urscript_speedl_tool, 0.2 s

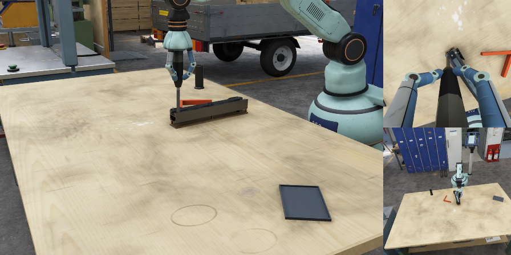R -48 307 1341, -1 100 -1, 54 2 84, 23, tips 0 -17 145, 21 9 146, -16 10 145. Base. Camera 489, 0 34 94, 100 1 0

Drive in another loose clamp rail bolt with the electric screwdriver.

speedl(in_tool([0.003, 0.001, -0.041, 0.00, 0.00, 0.00]), a=5)
rq_move(240)
set_thumb([0.000, 0.000, 0.000])
set_index([0.000, 0.000, 0.000])
set_middle([0.000, 0.000, 0.000])
set_base([0.000, 0.000, 0.00])
